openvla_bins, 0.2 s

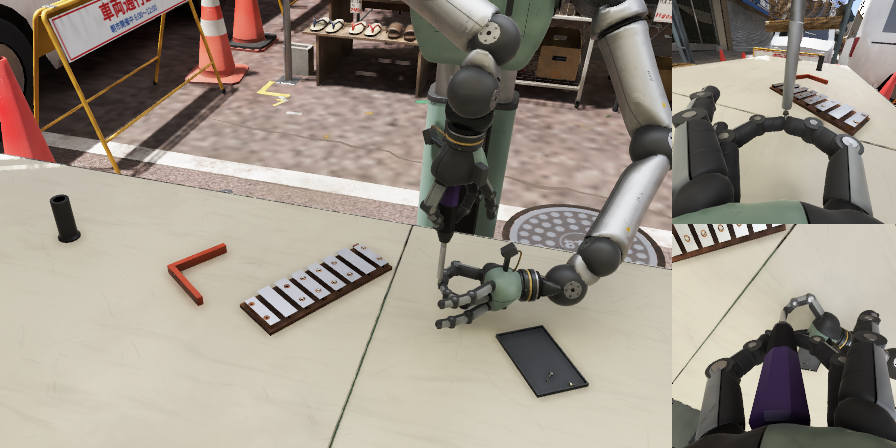R 192 -10 1069, -5 79 61, 85 -29 44, 21, tips 0 -22 144, 23 87 142, 0 17 145, -23 78 145. L 187 112 1148, -100 0 -1, -1 -56 83, 0, tips 0 8 128, 23 -78 145, 0 -5 130, -23 -78 145. Base. Camera 808, 1 -83 -56

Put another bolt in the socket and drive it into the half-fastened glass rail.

127 129 129 128 128 128 12 128 128 128 128 128 128 128 128 128 128 128 128 128 128 128 128 128 128 0 128 128 128 128 128 128 128 128 128 128 128 128 128 128 128
